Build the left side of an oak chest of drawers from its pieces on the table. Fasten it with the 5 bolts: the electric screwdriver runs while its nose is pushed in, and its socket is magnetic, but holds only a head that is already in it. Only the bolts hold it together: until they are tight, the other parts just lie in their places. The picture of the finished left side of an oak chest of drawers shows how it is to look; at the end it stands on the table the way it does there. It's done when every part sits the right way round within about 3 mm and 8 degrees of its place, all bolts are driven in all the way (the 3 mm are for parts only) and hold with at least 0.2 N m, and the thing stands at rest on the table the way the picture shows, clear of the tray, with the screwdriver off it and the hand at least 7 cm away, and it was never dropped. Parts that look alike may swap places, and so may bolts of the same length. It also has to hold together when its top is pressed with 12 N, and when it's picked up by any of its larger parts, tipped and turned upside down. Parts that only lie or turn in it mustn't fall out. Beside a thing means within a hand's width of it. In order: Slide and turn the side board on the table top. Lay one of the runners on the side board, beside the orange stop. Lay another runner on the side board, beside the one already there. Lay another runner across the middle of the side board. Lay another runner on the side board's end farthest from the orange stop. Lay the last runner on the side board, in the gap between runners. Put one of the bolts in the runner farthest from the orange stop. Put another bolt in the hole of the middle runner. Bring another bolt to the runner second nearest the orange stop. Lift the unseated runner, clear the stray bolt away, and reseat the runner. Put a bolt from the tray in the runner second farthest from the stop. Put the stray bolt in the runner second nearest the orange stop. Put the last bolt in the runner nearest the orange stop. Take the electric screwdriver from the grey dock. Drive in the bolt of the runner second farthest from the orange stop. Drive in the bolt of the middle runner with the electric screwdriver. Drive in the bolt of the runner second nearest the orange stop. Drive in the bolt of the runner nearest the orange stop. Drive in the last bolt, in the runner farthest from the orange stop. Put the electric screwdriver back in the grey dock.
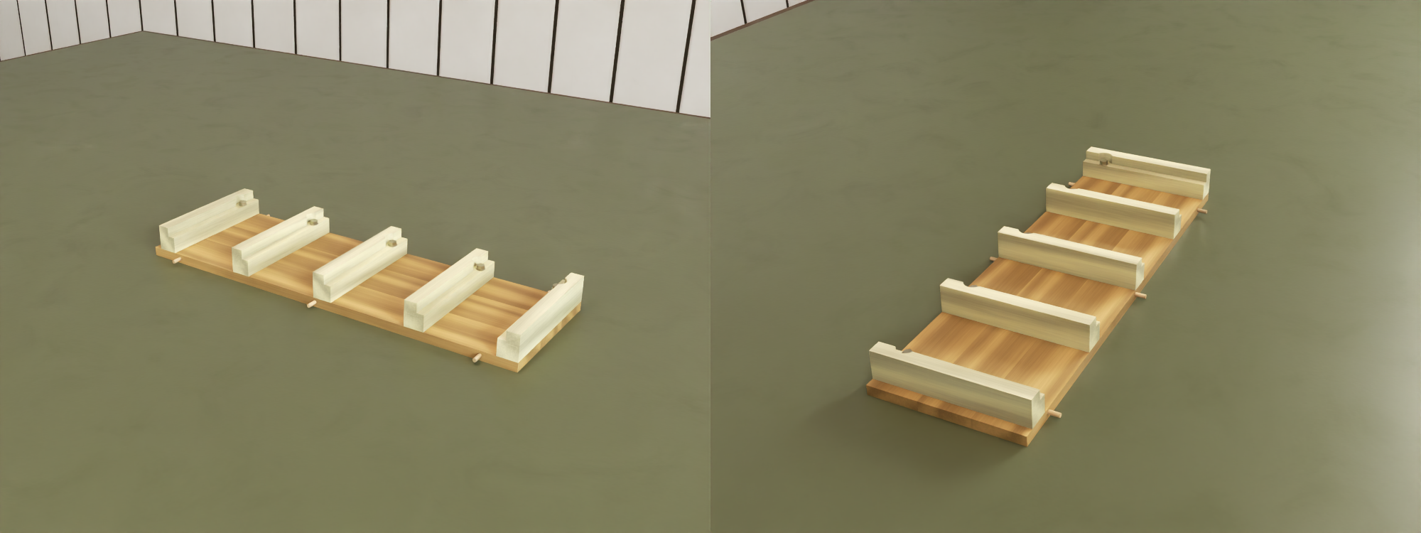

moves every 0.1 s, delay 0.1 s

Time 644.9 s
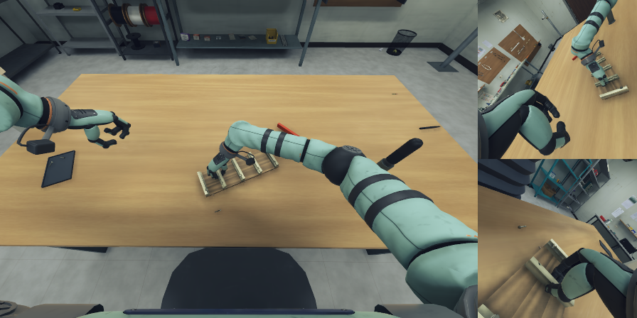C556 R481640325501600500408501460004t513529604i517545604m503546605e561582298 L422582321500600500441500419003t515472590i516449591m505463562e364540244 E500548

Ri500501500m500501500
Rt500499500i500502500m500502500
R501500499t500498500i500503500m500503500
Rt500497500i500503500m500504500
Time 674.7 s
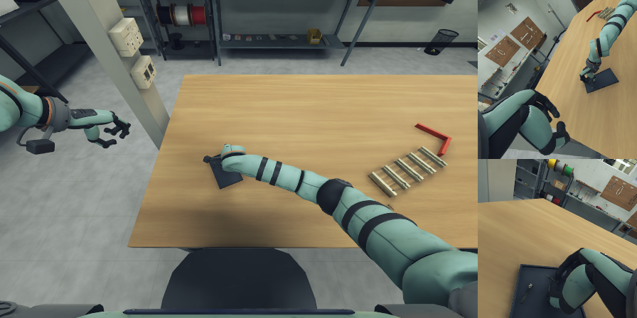C556 R483644346467594507519500598004t514527590i515551591m505536562e560599286 L423582320500600500441500419003t515472590i516449591m505463562e364540243 E500548

R500500500
R501501499
hold
R501501499
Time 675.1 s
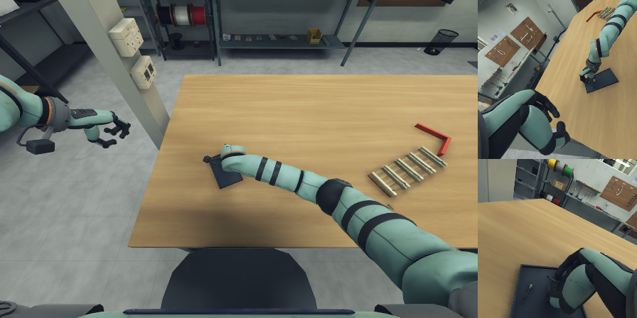C556 R483644347467594507518499598004t514527590i515551591m505536562e560599286 L422582321500600500441500419003t515472590i516449591m505463562e364540244 E500548

hold
Ri500500501
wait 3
R501500499
Rt500503500i500498500
Rt500505500i500495500
hold
Ri500495500
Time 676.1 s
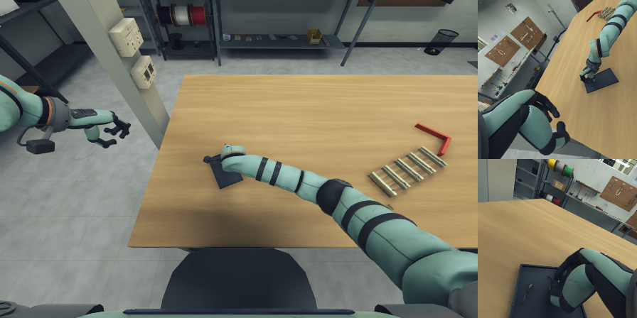C556 R483644347467594507519499598000t514530590i515548592m505536562e560599286 L422582321500600500441500419003t515472590i516449591m505463562e364540244 E500548

Rt500502501i501495500
R501500499t500503501
Rt500503500
Rt500500499i500499499
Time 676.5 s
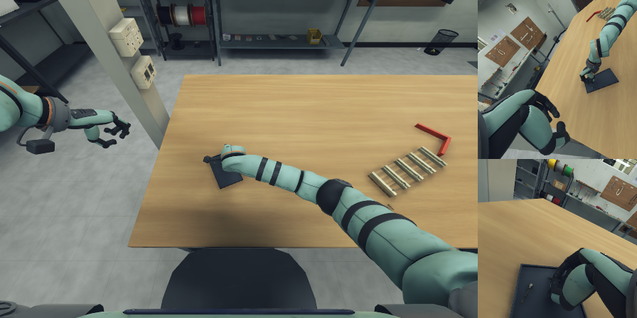C556 R483644347467594507518499598000t515533591i516544592m505536562e560599286 L422582321500600500441500419003t515472590i516449591m505463562e364540244 E500548

Rt500501498i500497497m500500498
Rt500502498i500496497m500500497
hold
R501500499t501503499m500500497e466542450
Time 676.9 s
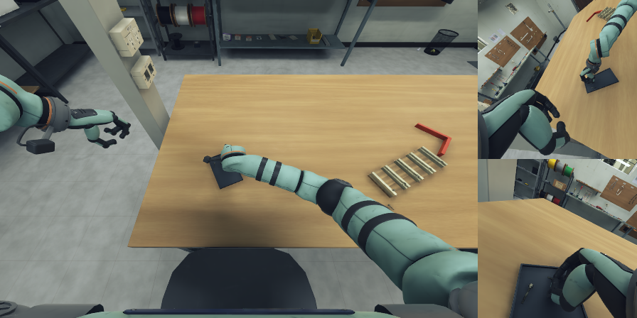C556 R483645347467594507518500598000t515532589i516543591m505537560e560599286 L422582321500600500441500419003t515472590i516449591m505463562e364540244 E500548

hold
R506503498500502499500i500497499m500500497
R501499499501501500500
R501498500t500504499m500500497
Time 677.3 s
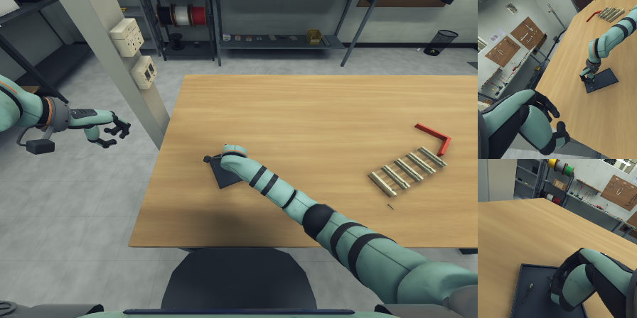C556 R483645347467594506519500598000t515532590i516543591m505537557e552610274 L423582321500600500441500419003t515472590i516449591m505463562e365540244 E500548

R502495499e502498503
R503492498i501497498m500500498
R504488498t500504498i501496498m500501498e509495508
R506486498e513492512
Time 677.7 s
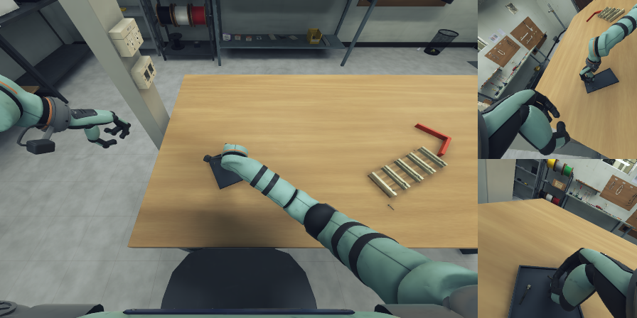C556 R484643346467594507519500598000t515533590i516543592m505537555e552610273 L423582321500600500441500419003t515472590i516449591m505463562e364540243 E500548

R509485497e514492511
R509486497e514492510
R507489498e511493509
R504492498
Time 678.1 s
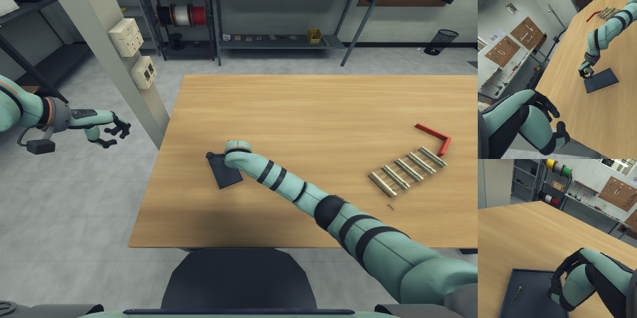C556 R487637345467594507519500598000t515533590i516543592m505538553e559607278 L422582321500600500441500419003t515472590i516449591m505463562e364540243 E500548

R502495498e503497504
hold
hold
hold
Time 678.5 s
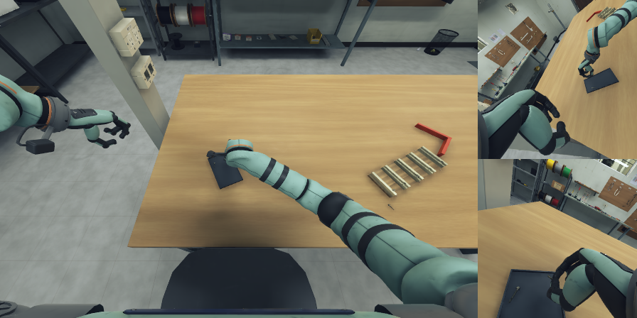C556 R487636345467594507519500598000t515533590i516543592m505538553e561605279 L422582320500600500441500419003t515472590i516449591m505463562e364539243 E500548

hold
R501499499
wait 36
R501498499
R501496499
R501495499t501504498 L501499498
R501493499i500497498
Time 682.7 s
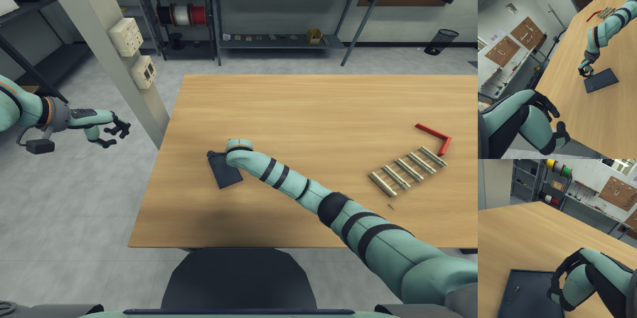C556 R488635345467594507519500598000t515533590i516543592m505538553e561605279 L422582320500600500441500419003t515472590i516449591m505463562e364539243 E500548

R501492499
R500493499m500500501 L500498499
R500493499
R501493499e502495505
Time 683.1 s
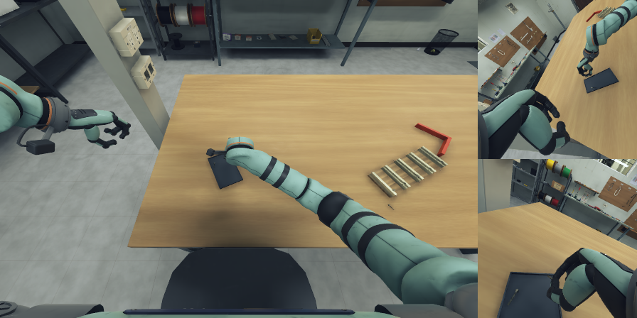C556 R487633345467594507519500598000t515533590i516543592m505538553e561605280 L422582320500600500441500419003t515472590i516449591m505463562e364540243 E500548

R501494499
hold
L500499498
hold
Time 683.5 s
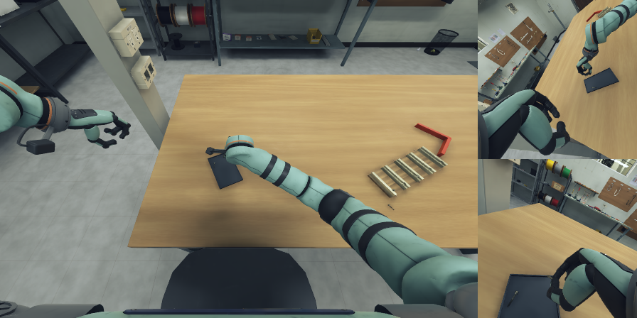C556 R488631345467594507519500598000t515533590i516543592m505538554e561604281 L422582321500600500441500419003t515472590i516449591m505463562e364540243 E500548

hold
L501498499
B500499500
B501495498
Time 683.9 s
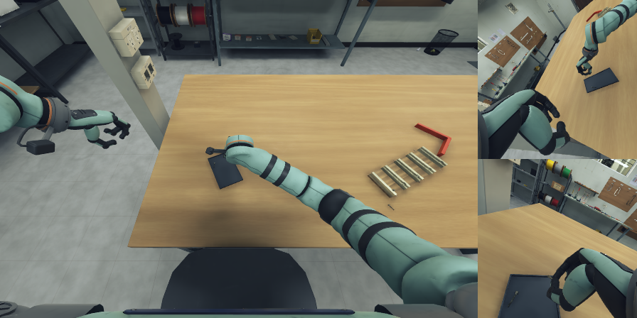C556 R487631345467594507519500598000t515533590i516543592m505538554e561604281 L422583321500600500441500419003t515472590i516449591m505463562e364540243 E500548

B502489496
B502483493
B503476491
R503498499 B505469489
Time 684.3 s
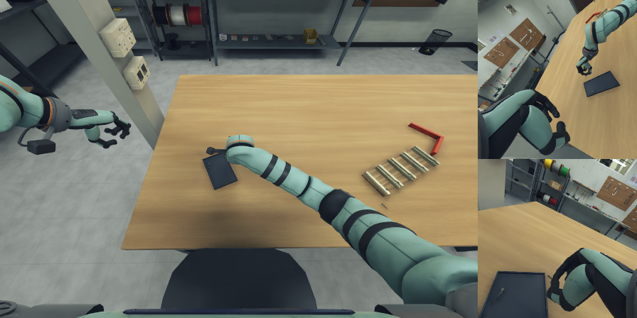C556 R488631345467594507519500598000t515533590i516543592m505538554e563604281 L423583321500600500441500419003t515472590i516449591m505463562e366540244 E500548

B505463486
B506458484
B507453482
B507449481
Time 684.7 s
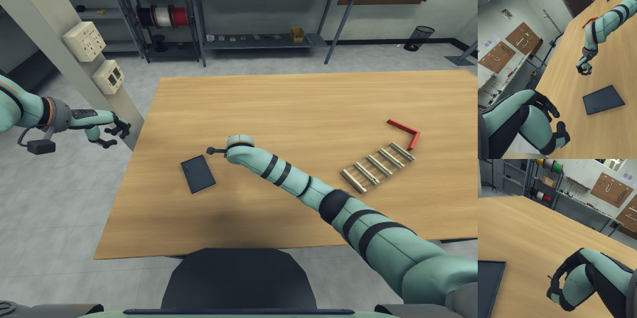C556 R488631345467594507519500598000t515533590i516543592m505538554e562604281 L423583321500600500441500419003t515472590i516449591m505463562e365540244 E500548

B507444479
Rt500504498 B508440477
B508437476
B509434476
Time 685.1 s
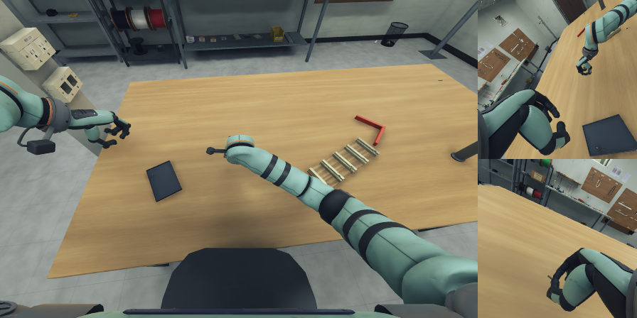C556 R488631345467594507519500598000t515533590i516543592m505538554e562604281 L423583320500600500441500419003t515472590i516449591m505463562e365540243 E500548

B509432475
B509431474
B509430473
B509430473
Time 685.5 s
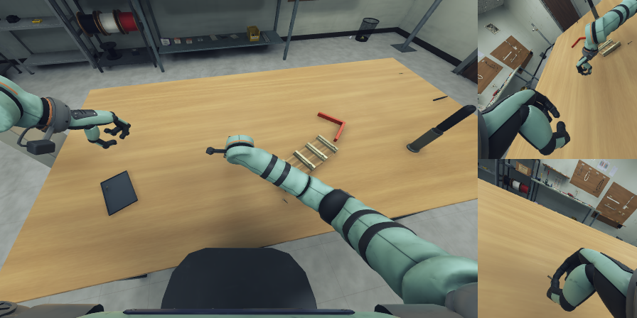C556 R488631345467594507519500598000t515533590i516543592m505538554e557604281 L422583320500600500441500419003t515472590i516449591m505463562e360540241 E500548

B509430474
B509431475
B509433475
B508435475
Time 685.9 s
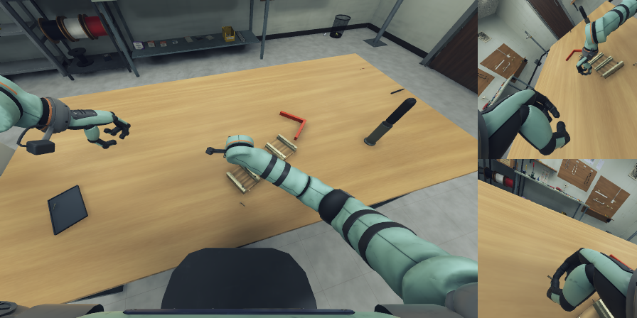C556 R487631345467594507519500598000t515533590i516543592m505538554e557604281 L422583320500600500441500419003t515472590i516449591m505463562e360540241 E500548

B508438477
B508442478
B507445479
B507450481
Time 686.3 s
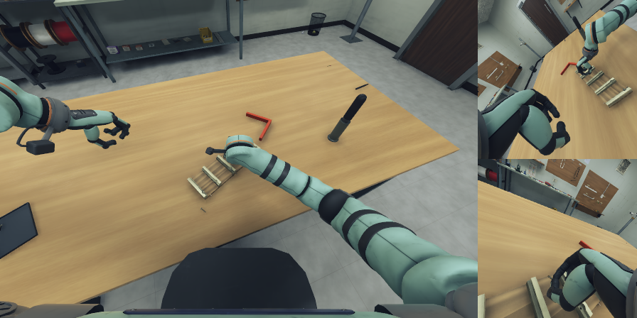C556 R487631345466594507519500598000t515533590i516543592m505538554e557604281 L422583320500600500441500419003t515472590i516449591m505463562e360540241 E500548

B506455483
B505460485
B505466488
B504472490
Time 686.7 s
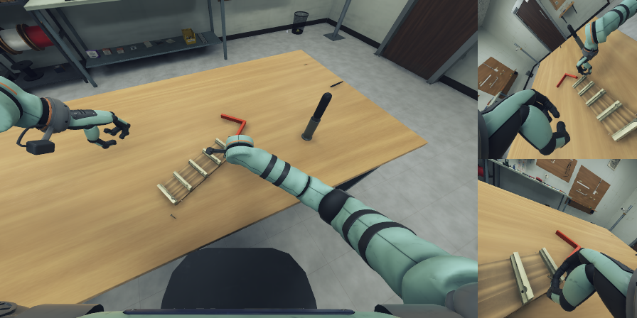C556 R487631345466594507519500598000t515533590i516543592m505538554e558604281 L422582320500600500441500419003t515472590i516449591m505463562e361540242 E500548

B503478492
B503484494
B502491496
hold
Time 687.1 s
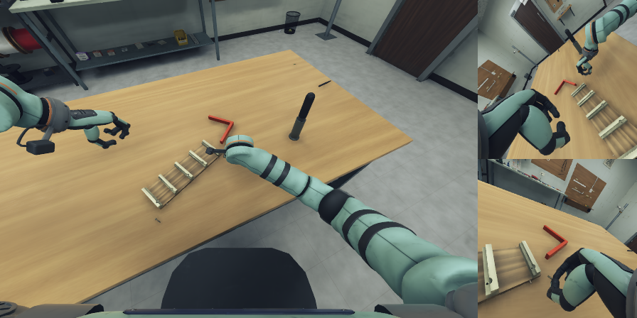C556 R487631345466594507519500598000t515533590i516543592m505538554e560604281 L422582321500600500441500419003t515472590i516449591m505463562e363540243 E500548

hold
hold
hold
hold
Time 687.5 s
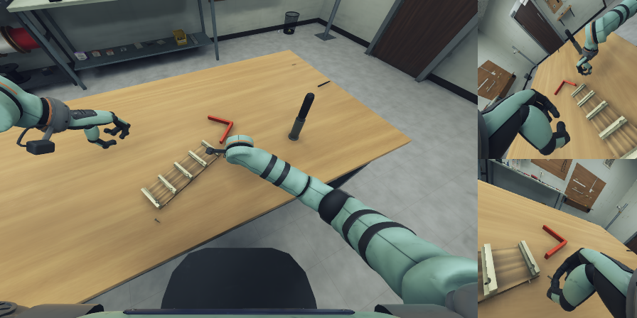C556 R488631345467594507519500598000t515533590i516543592m505538554e562604281 L422583321500600500441500419003t515472590i516449591m505463562e365540243 E500548

hold
hold
hold
hold
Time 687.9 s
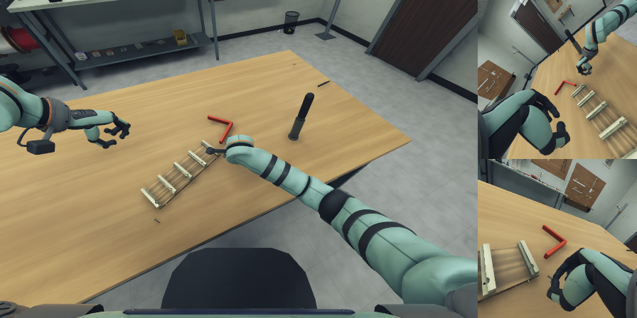C556 R487631345467594507519500598000t515533590i516543592m505538554e561604281 L422583321500600500441500419003t515472590i516449591m505463562e364540243 E500548

hold
hold
E508500
E532500
E560500
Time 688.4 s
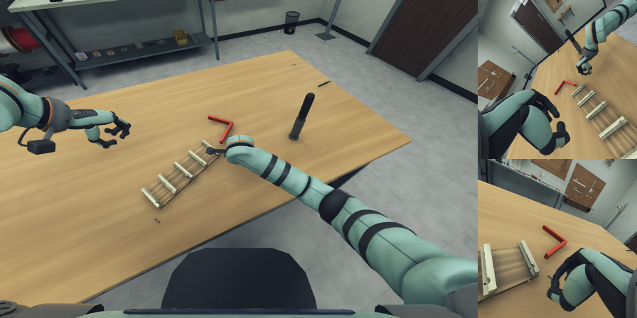C556 R488631345467594507520500598000t515533590i516543592m505538554e562604280 L423583321500600500440500420003t515472590i516449591m505463562e364540244 E500548

E580500
E578500
E556500
hold
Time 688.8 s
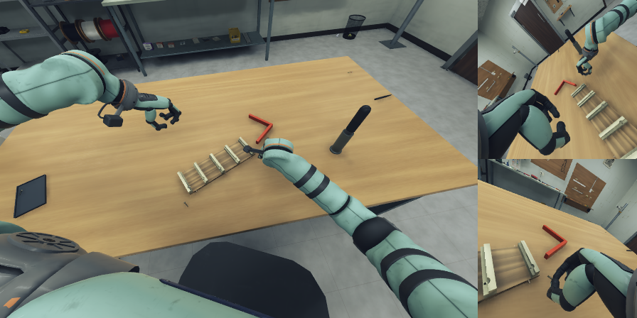C555 R522631343470594516547500588000t515533590i516543592m505538554e573604260 L452583339500600500420500440003t515472590i516449591m505463562e374540282 E517548

hold
hold
hold
hold
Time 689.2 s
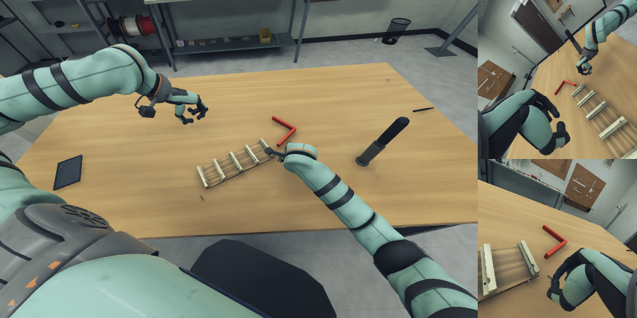C555 R533631340472594519556500583000t515533590i516543592m505538554e576604252 L463583343500600500414500449003t515472590i516449591m505463562e380540294 E523548

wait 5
R500498499
R498498498500499500500 L501500499500501500500
R494497496500498500500 L502501499500502499500
R489495494500496500500 L502503498499503499500
R484494492500494500500 L504504498499504499500
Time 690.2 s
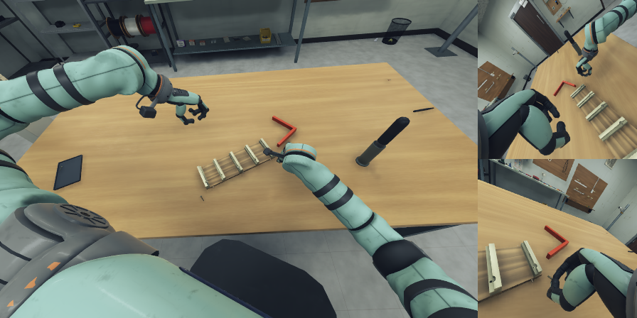C555 R531631339471594518554500584000t515533590i516543592m505538554e576604252 L464584343501600500413501451003t515472590i516449591m505463562e380541295 E523548

R479492490500492500500 L506506499499506498500
R474491488500491500500 L506508499498507497500
R469489486500490500500 L507510499498508497500
R468488486500489501500 L508511499498508497500
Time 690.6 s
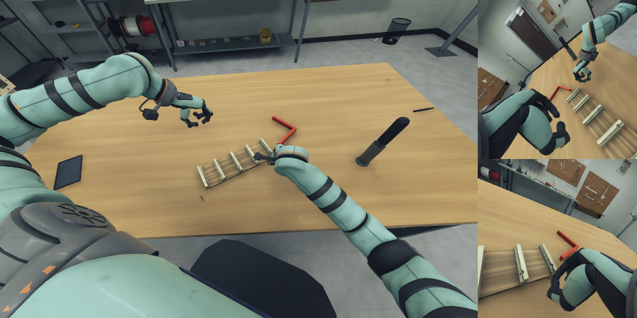C555 R518627334470594514541500591000t515533590i516543592m505538554e572605253 L467588343505600496408503461003t515472590i516449591m505463562e382550298 E523548

R467489486500489501500e492496507 L508511499498508497500
R467489486500489500500 L508511500498509497500
R468490486500488500500 L508511500498509497500
R469492486500488501500 L509511499498509497500
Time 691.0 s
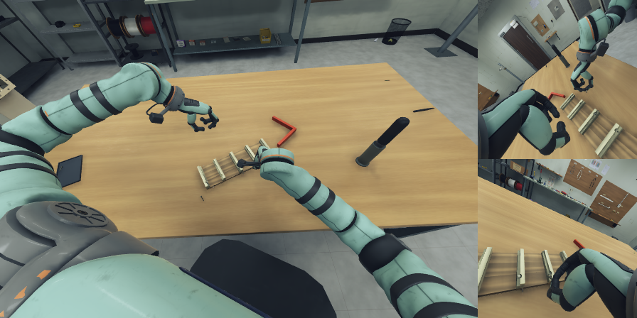C555 R505624329468594509527500596000t515533590i516543592m505538554e569604255 L470593343508599492404505472003t515472590i516449591m505463562e384557300 E523548

R469493485500489501500 L509512499498509496500
R468493484500489500500 L509513499497509496500
R468494483500489500500 L509513499497509497500
R468496483500489500500 L509513499498509497500
